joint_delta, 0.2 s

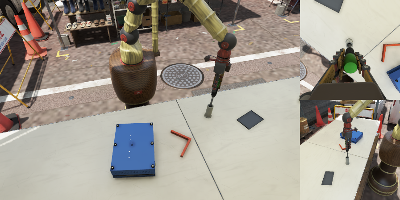R joints -42 23 22 83 -1 51 -4, 505 424 253, 3 -1 -100, 73 -68 2, 30. Torso joints 247. Base. Camera 1221 -98 961, -70 13 -70, 22 98 -4

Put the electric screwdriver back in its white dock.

R499512516505497462504470
